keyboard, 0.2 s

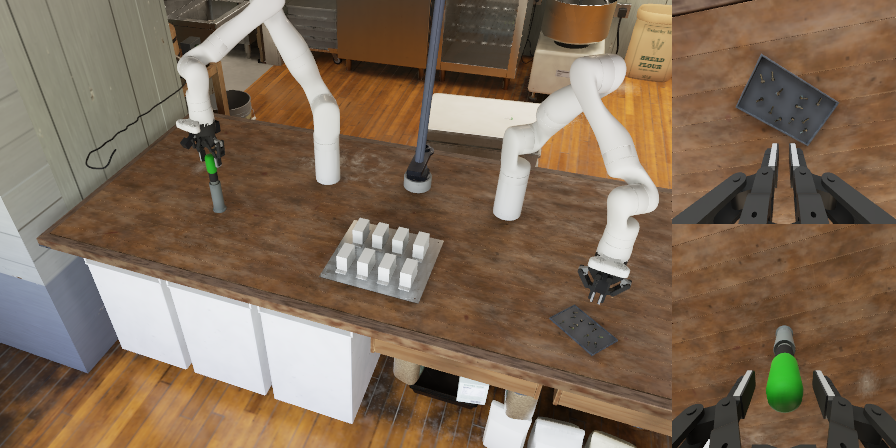R -446 981 1593, 0 100 0, -82 0 57, 62. L 655 1084 1038, 0 100 0, -86 0 51, 11. Camera 1190, -2 62 78, 100 3 0

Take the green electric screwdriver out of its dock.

R> f12
